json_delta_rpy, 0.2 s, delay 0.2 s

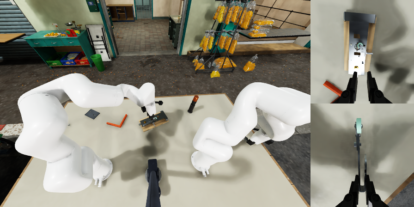R 149 -736 43, -1 1 -100, 51 -86 -2, 13. L 369 1 155, 1 0 -100, -90 -44 -1, 21. Camera -83 -6 805, 65 -5 -76, -8 -100 0

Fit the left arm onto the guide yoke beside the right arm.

{"right": {"position": {"x": -0.1, "y": 1.0, "z": 4.7}, "grip": 0.09}, "left": {"position": {"x": 1.0, "y": 0.1, "z": 4.0}, "rotation": {"roll": -0.5, "pitch": 0.0, "yaw": 1.5}}}
